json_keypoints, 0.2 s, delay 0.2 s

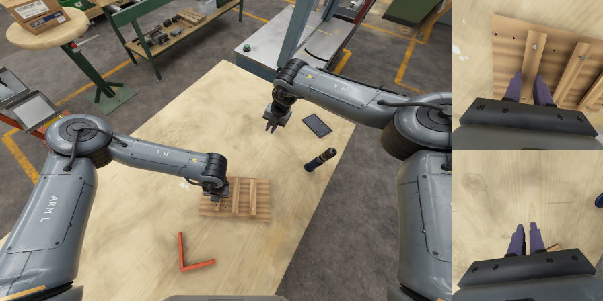R 612 -201 145, 1 0 -100, -50 -87 0, 14. L 340 37 38, -1 0 -100, -9 -100 0, 28. Base. Head 0 64. Camera 222 0 718, 44 0 -90, 0 -100 0
{"right": {"points": [611.0, -200.7, 264.7, 620.1, -185.8, 144.8, 603.2, -215.3, 144.6]}, "left": {"points": [340.3, 37.5, 158.4, 337.5, 13.6, 38.4, 341.8, 60.9, 38.3]}, "base": [0.0, 0.0, 0.000], "head": [0.002, 1.118]}

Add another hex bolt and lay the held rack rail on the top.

{"right": {"points": [611.1, -200.8, 264.8, 620.2, -186.0, 144.8, 603.3, -215.5, 144.7]}, "left": {"points": [338.5, 37.8, 158.3, 337.0, 27.4, 38.3, 338.8, 47.6, 38.2]}, "head": [0.004, 1.118]}
